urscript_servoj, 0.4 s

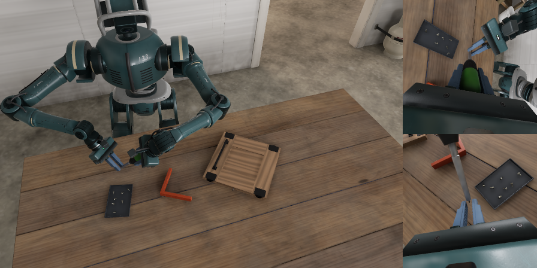R joints 69 51 -88 122 -118 48 15, 422 -75 834, 30 52 -80, 87 -50 0, 12. L joints 78 25 -71 76 -66 87 -26, 478 21 949, -32 -56 -77, -90 -8 44, 32. Torso joints 335. Base. Camera 1207 192 1847, -68 7 -73, 10 100 0
servoj([1.2042, 0.8948, -1.5390, 2.1253, -2.0562, 0.8457, 0.2579]) # right
rq_move(226) # right
servoj([1.3596, 0.4382, -1.2319, 1.3340, -1.1591, 1.5192, -0.4593]) # left
rq_move(181) # left
set_torso([0.335])
set_base([0.000, 0.000, 0.0000])

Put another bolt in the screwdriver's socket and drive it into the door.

servoj([1.2496, 0.9023, -1.5468, 2.1357, -2.0105, 0.8803, 0.3300]) # right
rq_move(233) # right
servoj([1.4082, 0.4684, -1.2225, 1.3026, -1.1392, 1.5865, -0.4437]) # left
rq_move(255) # left
set_base([0.000, 0.000, -0.0001])
